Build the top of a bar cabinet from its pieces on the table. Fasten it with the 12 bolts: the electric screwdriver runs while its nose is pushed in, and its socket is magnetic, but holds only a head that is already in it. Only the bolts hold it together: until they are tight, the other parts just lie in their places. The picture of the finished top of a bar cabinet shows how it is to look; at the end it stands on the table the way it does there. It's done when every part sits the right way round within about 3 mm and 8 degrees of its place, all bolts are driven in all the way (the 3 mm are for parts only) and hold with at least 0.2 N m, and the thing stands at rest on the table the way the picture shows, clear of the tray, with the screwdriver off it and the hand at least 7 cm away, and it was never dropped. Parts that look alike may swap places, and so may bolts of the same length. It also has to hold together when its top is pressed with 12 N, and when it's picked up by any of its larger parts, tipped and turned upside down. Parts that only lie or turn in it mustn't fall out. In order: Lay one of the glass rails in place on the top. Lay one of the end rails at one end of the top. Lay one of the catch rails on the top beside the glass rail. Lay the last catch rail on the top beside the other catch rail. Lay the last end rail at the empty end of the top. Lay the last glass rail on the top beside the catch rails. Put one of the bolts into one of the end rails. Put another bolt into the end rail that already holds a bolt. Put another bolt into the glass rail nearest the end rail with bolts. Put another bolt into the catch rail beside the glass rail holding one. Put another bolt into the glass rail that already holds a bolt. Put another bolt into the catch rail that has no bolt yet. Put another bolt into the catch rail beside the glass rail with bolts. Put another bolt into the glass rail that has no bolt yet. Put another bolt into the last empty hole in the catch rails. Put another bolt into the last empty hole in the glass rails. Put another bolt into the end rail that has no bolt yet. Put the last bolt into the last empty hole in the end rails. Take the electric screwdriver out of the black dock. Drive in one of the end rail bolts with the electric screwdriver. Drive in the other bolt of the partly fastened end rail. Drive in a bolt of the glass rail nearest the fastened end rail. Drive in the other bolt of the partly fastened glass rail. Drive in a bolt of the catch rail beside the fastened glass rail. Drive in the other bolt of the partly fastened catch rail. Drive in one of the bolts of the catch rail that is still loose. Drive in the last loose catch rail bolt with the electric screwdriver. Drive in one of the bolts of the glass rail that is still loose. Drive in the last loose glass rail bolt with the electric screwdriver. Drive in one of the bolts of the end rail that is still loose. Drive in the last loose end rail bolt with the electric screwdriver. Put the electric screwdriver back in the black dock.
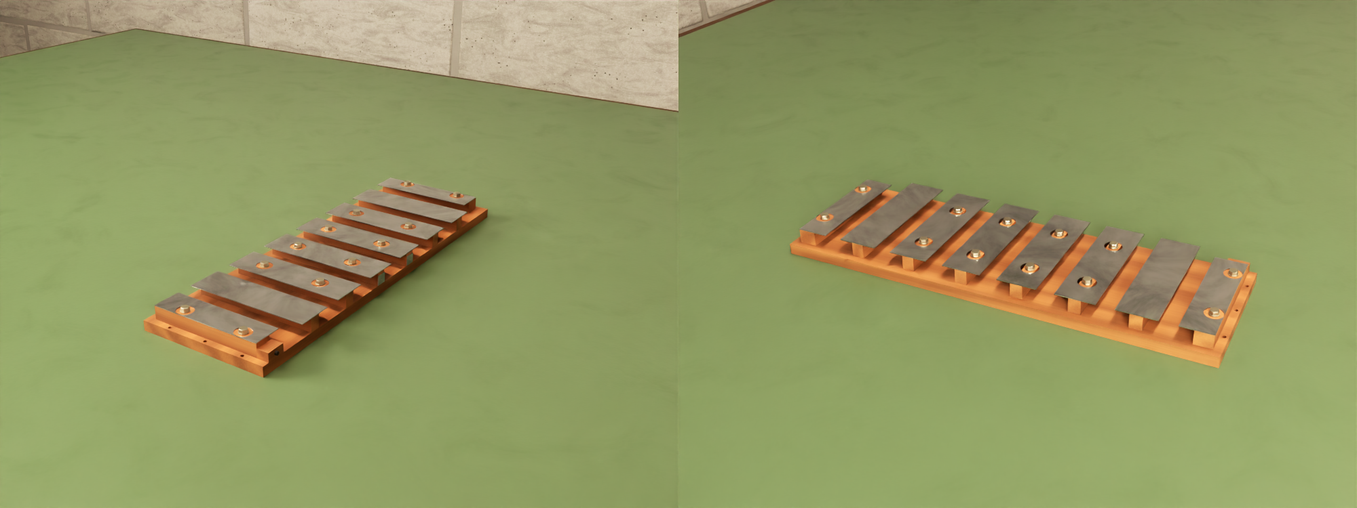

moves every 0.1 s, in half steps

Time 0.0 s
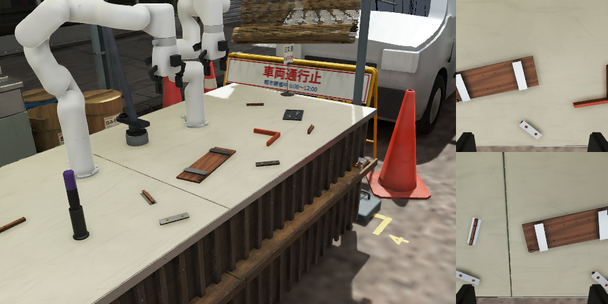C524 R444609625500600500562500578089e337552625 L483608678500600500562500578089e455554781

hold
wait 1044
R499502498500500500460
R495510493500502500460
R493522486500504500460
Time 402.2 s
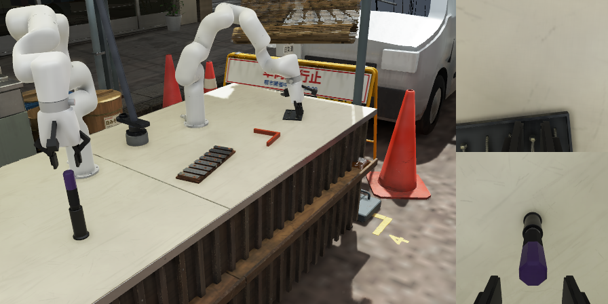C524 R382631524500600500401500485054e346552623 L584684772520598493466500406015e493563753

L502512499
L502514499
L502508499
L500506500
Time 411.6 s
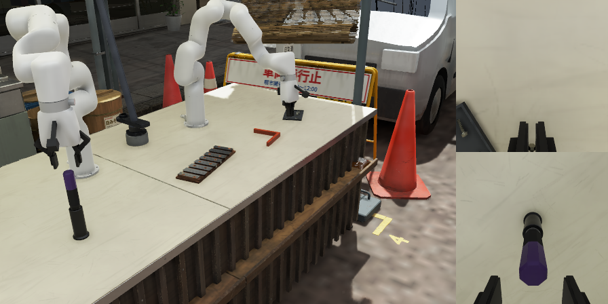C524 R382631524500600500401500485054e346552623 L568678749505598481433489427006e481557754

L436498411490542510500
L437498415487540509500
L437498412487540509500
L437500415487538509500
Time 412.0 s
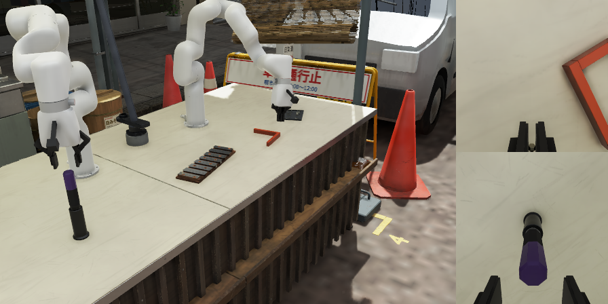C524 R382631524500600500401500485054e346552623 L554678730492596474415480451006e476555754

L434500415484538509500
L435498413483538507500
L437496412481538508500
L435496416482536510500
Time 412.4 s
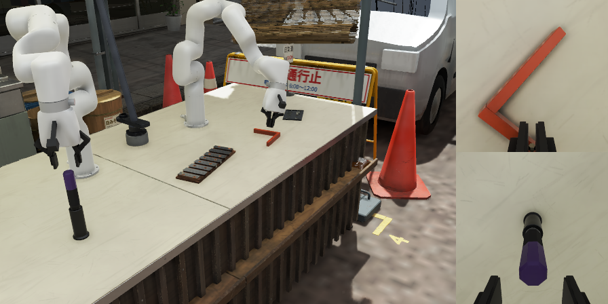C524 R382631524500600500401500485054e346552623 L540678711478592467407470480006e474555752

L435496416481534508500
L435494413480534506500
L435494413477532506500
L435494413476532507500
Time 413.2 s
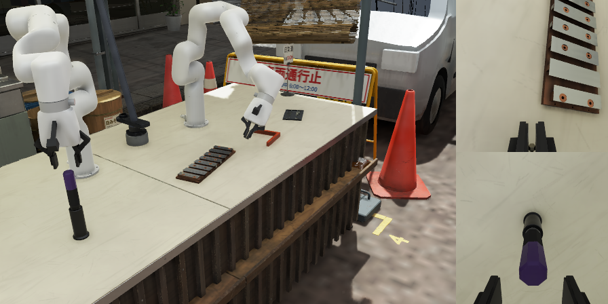C524 R382631524500600500401500485054e346552623 L512676675451576456413464534006e477557744

L434498415473524507500
L438496417473522507500
L439496416471520508500
L435498413471520508500e519524460
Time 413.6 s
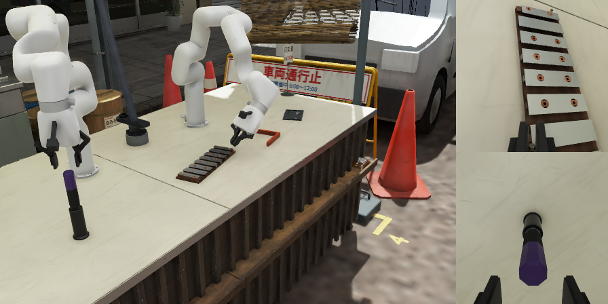C524 R382631524500600500401500485054e346552623 L499675656439563452423469556006e481561738

L435496413470518506500
L439494416470516506500
L440494413470514509500
L438494414470512509500
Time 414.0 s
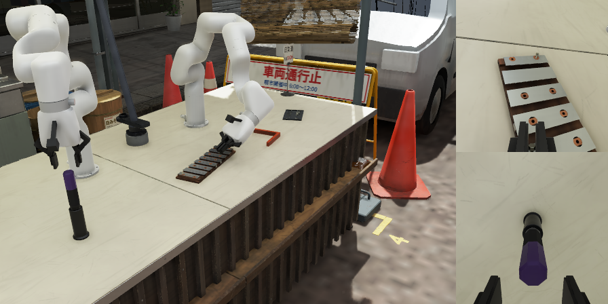C524 R382631524500600500401500485054e346552623 L485674637430549448433479571006e486567729

L439496416471510508500
L440498413470508509500
L439498416471506508500
L442500419472504509500
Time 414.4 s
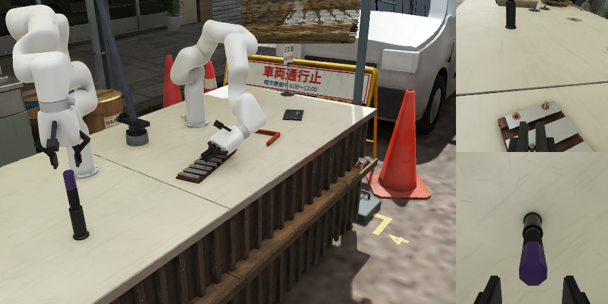C524 R382631524500600500401500485054e346552623 L472674619423533445439491579006e491576720

L450504430477502509500
L466518451482500505500
L480522470489500502500
L491524487496500501500
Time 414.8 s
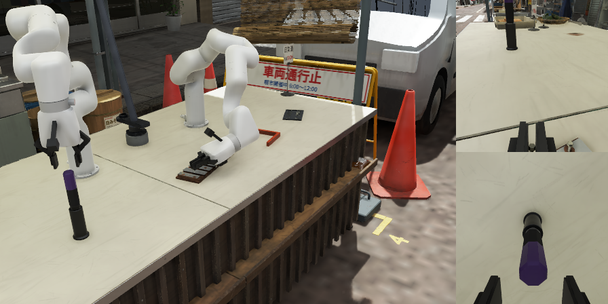C524 R382631524500600500401500485054e346552623 L463676607421521443441499581006e493586713

L499514498
L499508503
hold
hold
hold
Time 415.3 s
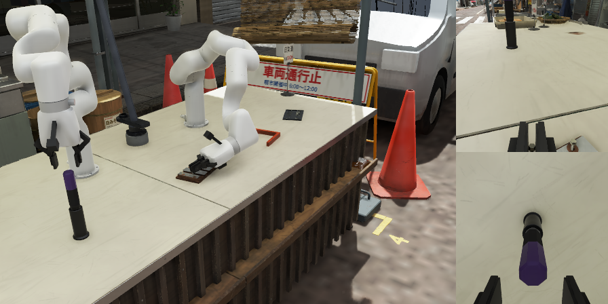C524 R382631524500600500401500485054e346552623 L463678607421521442441500581006e494587712

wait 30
L500502500
L502504499
hold
L501502502
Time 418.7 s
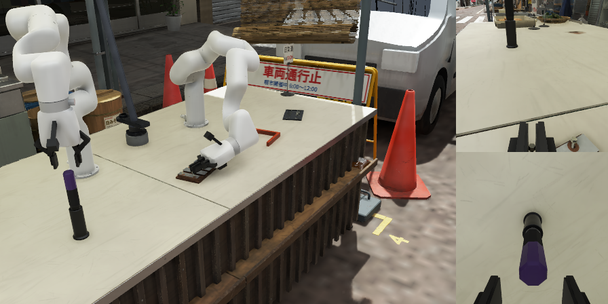C524 R382631524500600500401500485054e346552623 L463679607421521442441500581006e494588712

L501502502
L501504502
hold
L500504500
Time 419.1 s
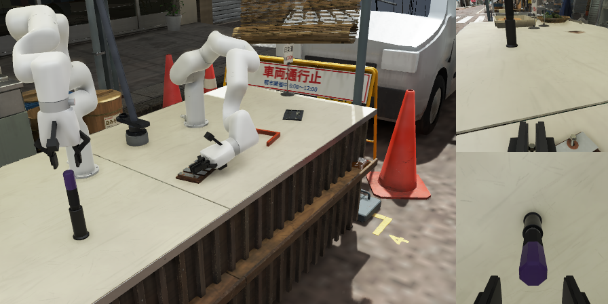C524 R382631524500600500401500485054e346552623 L463679607421521442441500581006e494588712

hold
L501504502
hold
L501504502
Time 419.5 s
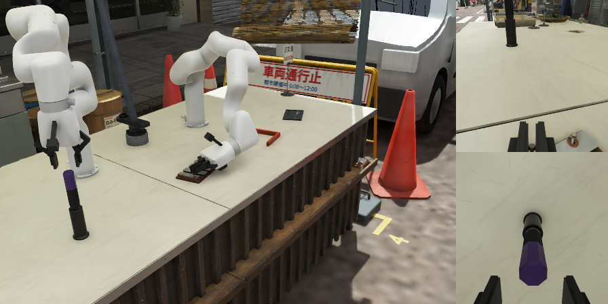C524 R382631524500600500401500485054e346552623 L463680608421521442441500581006e494588712

hold
L500504500
L501504502
hold
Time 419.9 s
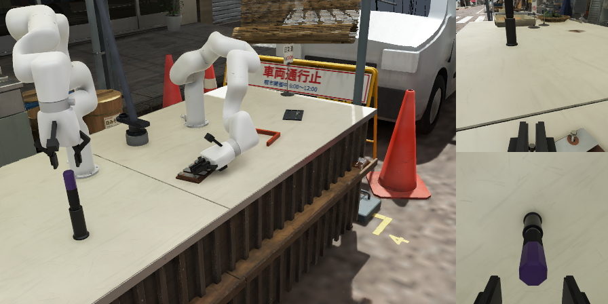C524 R382631524500600500401500485054e346552623 L463681608421521442441500581006e494589712

hold
hold
hold
hold
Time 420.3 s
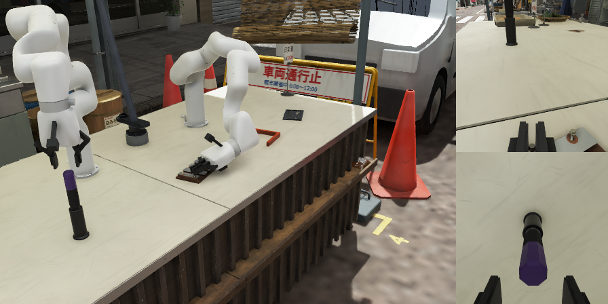C524 R382631524500600500401500485054e346552623 L463681608421521442441500581006e494589712

Le520508511
hold
hold
L499498498
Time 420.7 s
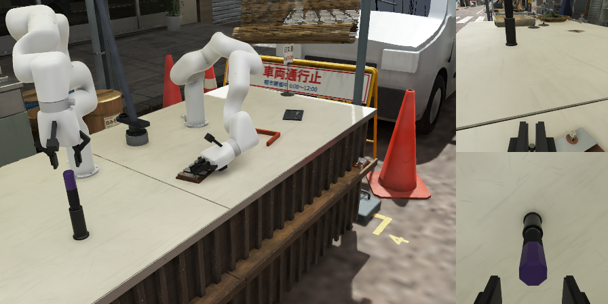C524 R382631524500600500401500485054e346552623 L463681608421521442441500581006e497590713

hold
hold
hold
hold
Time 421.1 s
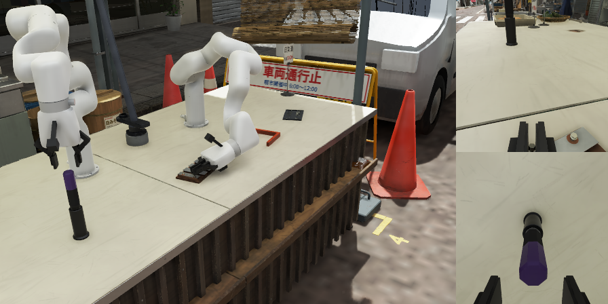C524 R382631524500600500401500485054e346552623 L463681608421521442441500581006e497590713

hold
hold
hold
hold
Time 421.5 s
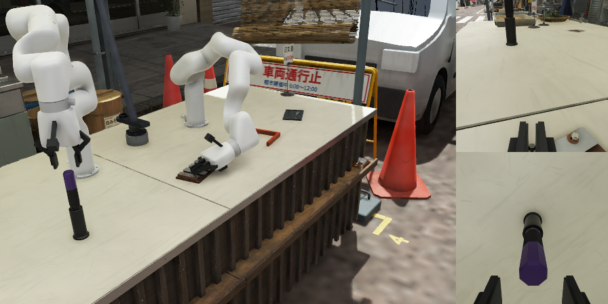C524 R382631524500600500401500485054e346552623 L463681608421521442441500581006e497590713

hold
hold
hold
hold
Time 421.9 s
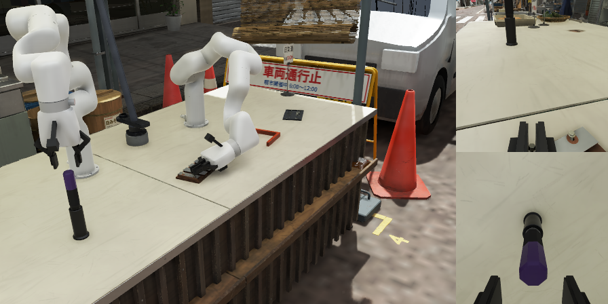C524 R382631524500600500401500485054e346552623 L463681608421521442441500581006e497590713

hold
hold
hold
hold
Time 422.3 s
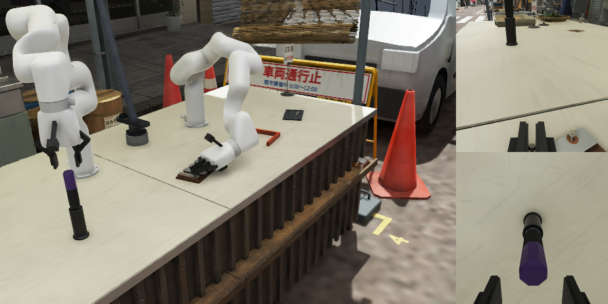C524 R382631524500600500401500485054e346552623 L463681608421521442441500581006e497590713

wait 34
L500502500
L500502500500500500514
L500502500500500500507
hold
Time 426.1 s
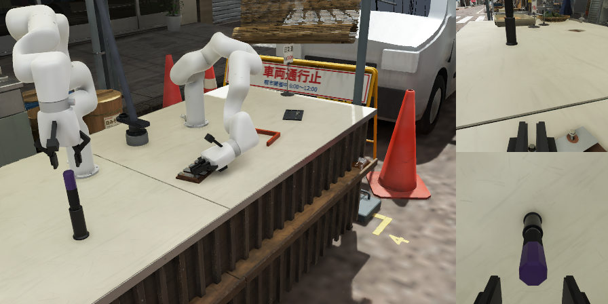C524 R382631524500600500401500485054e346552623 L463681608421521442441500581011e497590713

hold
L501492502
L505474507503500501500
L513462515506500498500
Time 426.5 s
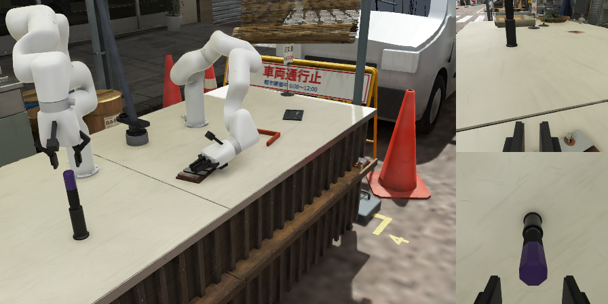C524 R382631524500600500401500485054e346552623 L464678609421522442441499581013e496588714

L523472533512500496500
L535492554520498494505
L549502571526498492500
L553500580529498492500
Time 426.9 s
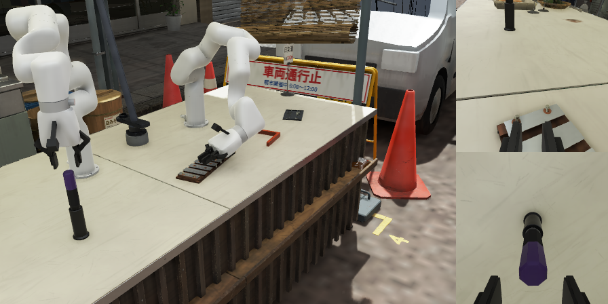C524 R382631524500600500401500485054e346552623 L472676621423535446439490579019e494578721

L555502586533498492497
L559502588533494492500
L558502591533492492500
L559504593533490492507
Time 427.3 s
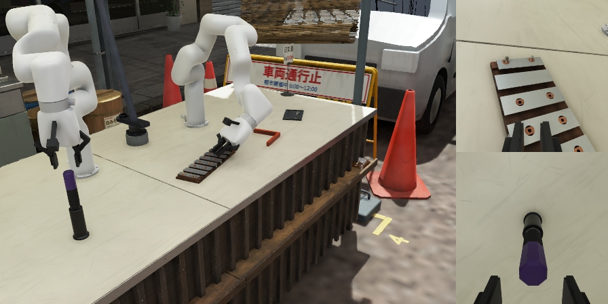C524 R382631524500600500401500485054e346552623 L485676641429552452434475571015e489568730

L556502588533490492500
L555502586533488492500
L560502590533486492500
L557500587533484492500
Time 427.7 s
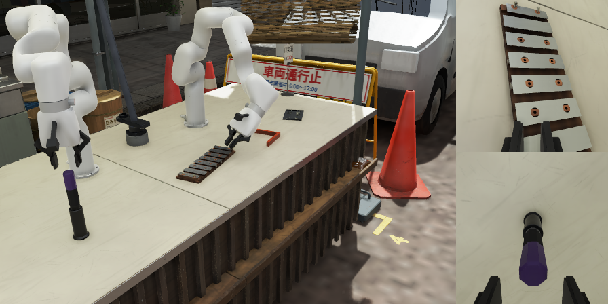C524 R382631524500600500401500485054e346552623 L497677660437566459425464556015e483562737

L557502590532482493500
L557502590532480493500
L558506591532478493500
L557504587530476494500
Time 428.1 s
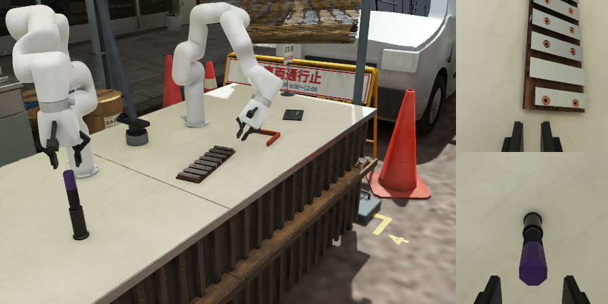C524 R382631524500600500401500485054e346552623 L510677679447578466416458534015e478557744

L560502587530474494500
L559500586529474492500
L557502582526474492500
L556506588527470493500
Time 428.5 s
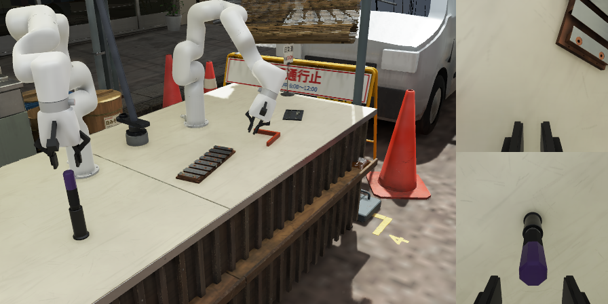C524 R382631524500600500401500485054e346552623 L522678698458586473409458507015e475555748

L556502585524470493500
L560502587524468493500
L559502586524466493500
L559502586524466493500
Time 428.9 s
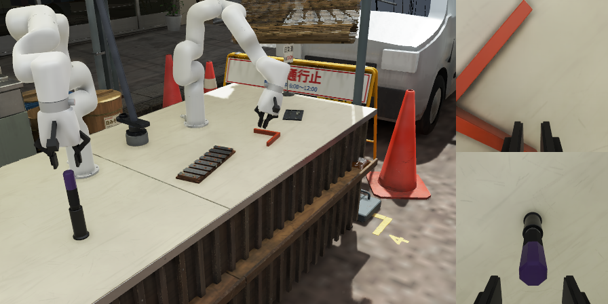C524 R382631524500600500401500485054e346552623 L535678717468593480410464477015e474555752

L557500587522464492500
L556500585519464492500
L556502588519464492500
L556504588519462492500
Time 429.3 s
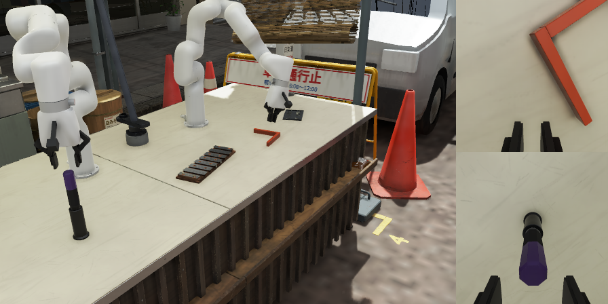C524 R382631524500600500401500485054e346552623 L547679735478596486418474449015e476555754

L556502588519460492500
L559498588516460491500
L559498588515460490500
L557500590515458490500
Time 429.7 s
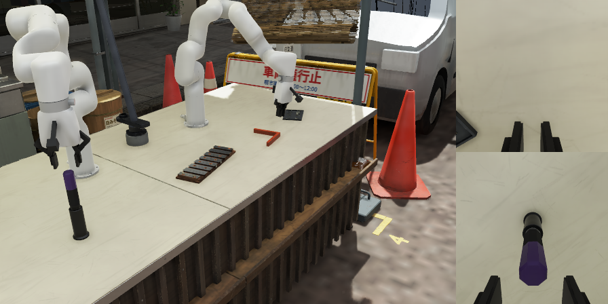C524 R382631524500600500401500485054e346552623 L559678754488599492437486424015e480556755

L556502588513458491500
L554504585510458490500
L555502583509458489500
L550508572510462490500
